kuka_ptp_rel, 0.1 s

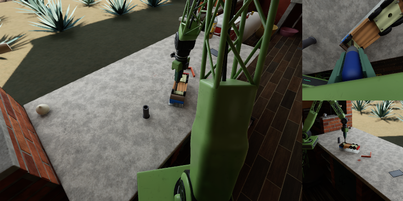R joints 7 25 124 -1 32 -44, 663 -80 196, -2 -1 -100, 61 -79 -1, 33. Torso joints 580. Base. Head -8 48. Camera 18 184 740, 66 -9 -74, -14 -99 0

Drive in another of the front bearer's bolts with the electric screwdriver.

GRIP(0.0)
